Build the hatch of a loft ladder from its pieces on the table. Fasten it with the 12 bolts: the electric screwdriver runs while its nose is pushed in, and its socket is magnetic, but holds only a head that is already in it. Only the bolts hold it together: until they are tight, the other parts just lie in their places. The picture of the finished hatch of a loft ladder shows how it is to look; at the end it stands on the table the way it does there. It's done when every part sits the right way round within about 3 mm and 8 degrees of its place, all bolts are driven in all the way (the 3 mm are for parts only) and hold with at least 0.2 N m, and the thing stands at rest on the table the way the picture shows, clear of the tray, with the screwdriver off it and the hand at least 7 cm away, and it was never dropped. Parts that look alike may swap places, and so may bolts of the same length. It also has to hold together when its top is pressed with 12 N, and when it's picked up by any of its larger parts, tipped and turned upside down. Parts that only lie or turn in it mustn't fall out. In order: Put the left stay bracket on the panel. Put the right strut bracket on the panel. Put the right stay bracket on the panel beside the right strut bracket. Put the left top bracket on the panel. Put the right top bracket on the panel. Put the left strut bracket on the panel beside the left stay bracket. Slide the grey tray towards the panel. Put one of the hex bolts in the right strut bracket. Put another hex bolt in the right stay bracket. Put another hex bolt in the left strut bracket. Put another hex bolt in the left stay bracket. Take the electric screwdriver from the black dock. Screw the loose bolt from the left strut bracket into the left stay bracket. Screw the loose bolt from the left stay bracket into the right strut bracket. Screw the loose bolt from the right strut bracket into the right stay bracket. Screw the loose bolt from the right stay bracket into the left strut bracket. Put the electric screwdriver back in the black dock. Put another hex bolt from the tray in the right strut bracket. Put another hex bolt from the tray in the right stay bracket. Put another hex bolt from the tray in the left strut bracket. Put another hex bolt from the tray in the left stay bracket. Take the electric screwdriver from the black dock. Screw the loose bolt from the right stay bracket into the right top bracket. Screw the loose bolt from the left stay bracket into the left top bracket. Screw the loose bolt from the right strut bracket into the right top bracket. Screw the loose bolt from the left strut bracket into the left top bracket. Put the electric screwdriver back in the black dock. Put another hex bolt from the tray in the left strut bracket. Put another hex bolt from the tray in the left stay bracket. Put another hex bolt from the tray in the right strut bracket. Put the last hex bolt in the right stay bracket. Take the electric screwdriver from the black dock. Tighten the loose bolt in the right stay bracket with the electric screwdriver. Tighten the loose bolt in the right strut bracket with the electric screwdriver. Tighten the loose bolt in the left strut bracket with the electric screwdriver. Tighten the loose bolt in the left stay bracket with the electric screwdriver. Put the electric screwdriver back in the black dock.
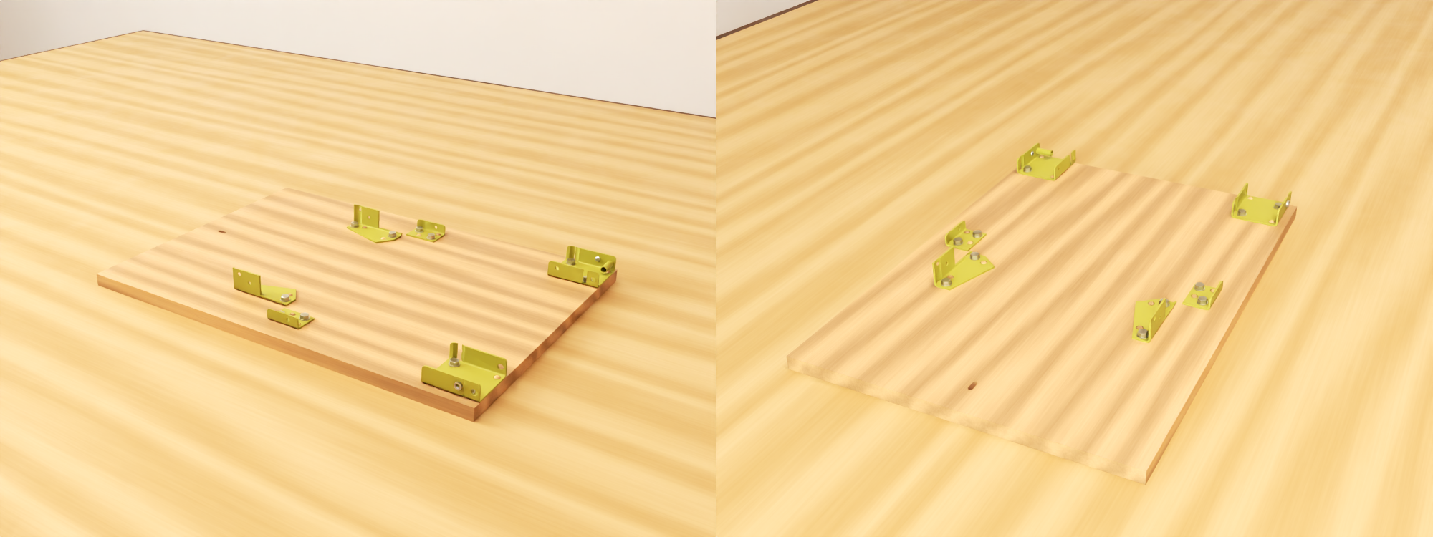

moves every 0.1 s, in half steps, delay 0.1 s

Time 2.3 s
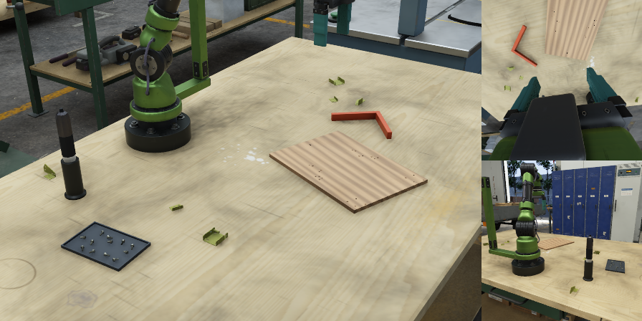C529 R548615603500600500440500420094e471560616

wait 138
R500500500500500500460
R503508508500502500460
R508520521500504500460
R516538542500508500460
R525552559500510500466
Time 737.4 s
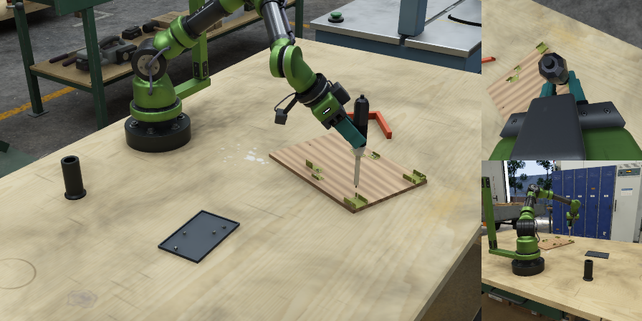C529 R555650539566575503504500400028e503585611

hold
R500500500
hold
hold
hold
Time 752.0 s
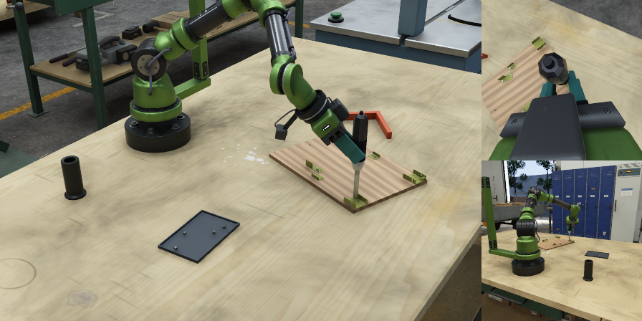C529 R555657539565576503504500400028e505589610

hold
hold
hold
hold
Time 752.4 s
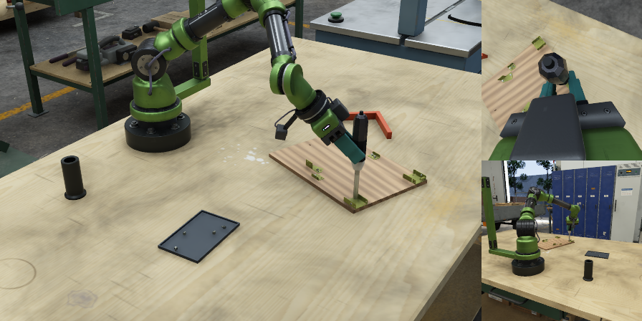C529 R555657539565576503504500400028e505589610

hold
hold
hold
hold
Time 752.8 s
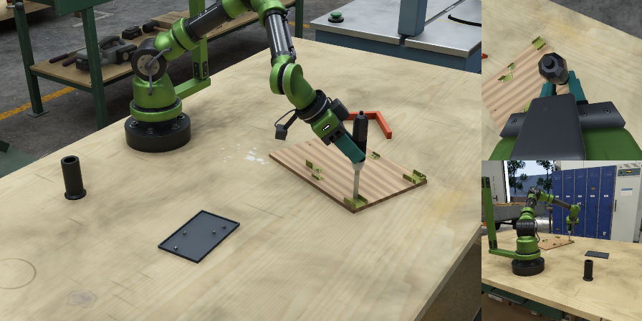C529 R555657539565576503504500400028e505589610

hold
hold
hold
hold
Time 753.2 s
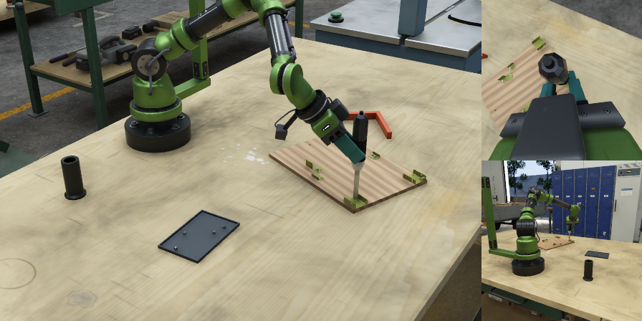C529 R555657539565576503504500400028e505589610

hold
hold
hold
hold
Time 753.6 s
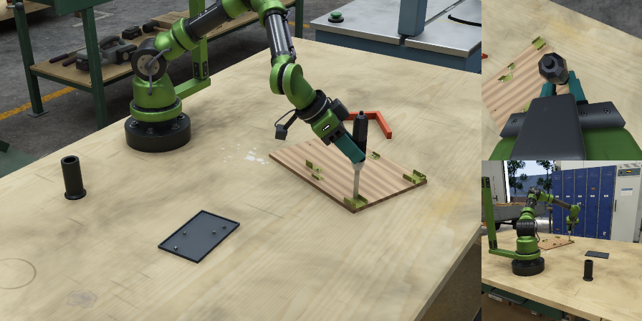C529 R555657539565576503504500400028e505589610

hold
hold
hold
hold
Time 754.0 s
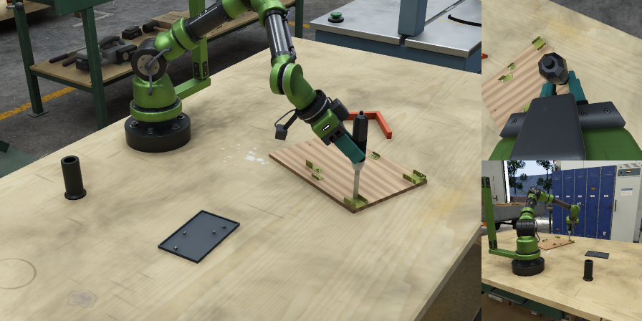C529 R555657539565576503504500400028e505589610

hold
hold
hold
hold
